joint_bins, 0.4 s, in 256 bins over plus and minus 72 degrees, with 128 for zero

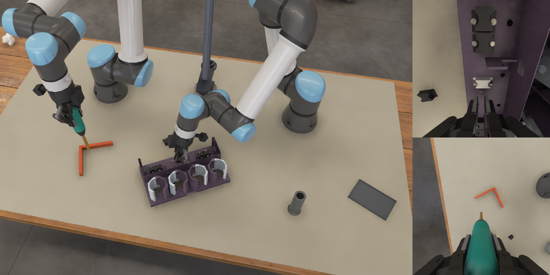R joints -7 -13 103 90 89 -92, 469 -326 1096, 0 2 -100, -100 8 0, 36. L joints 39 18 122 152 85 -20, 377 -31 815, 12 -20 -97, 86 52 0, 10. Camera 1122 219 2011, -58 -11 -81, -19 98 0

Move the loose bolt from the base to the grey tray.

128 128 128 128 128 128 79 128 130 129 131 128 127 30
